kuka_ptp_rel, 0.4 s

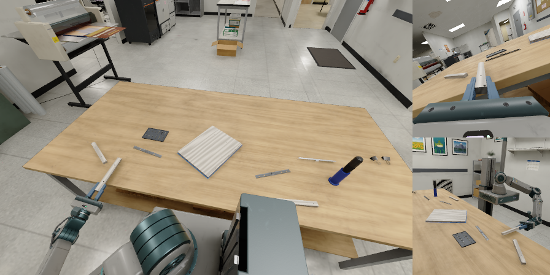R joints -48 107 -60 95 -12 43 -31, 517 -217 22, -3 -100 0, -96 3 -29, 21. Torso joints 530. Base. Head -80 47. Camera -62 71 782, 12 -67 -73, -98 -17 0

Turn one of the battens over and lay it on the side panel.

PTP_REL {A1 -0.82, A2 1.35, A3 -1.25, A4 0.05, A5 3.01, A6 -0.29, A7 36.49}
GRIP(0.0)
